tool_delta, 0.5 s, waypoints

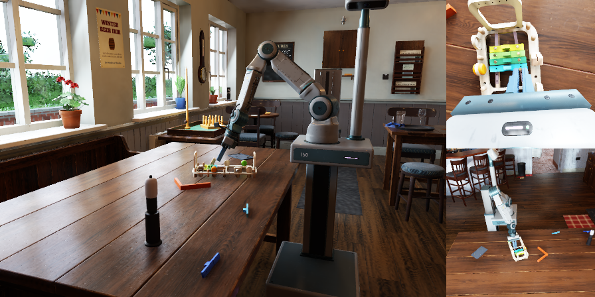R -18 372 1632, -44 90 2, 5 0 100, 6. Base. Camera 444, 0 19 98, 100 0 0

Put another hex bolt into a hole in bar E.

R501501511500500500497 B500500500
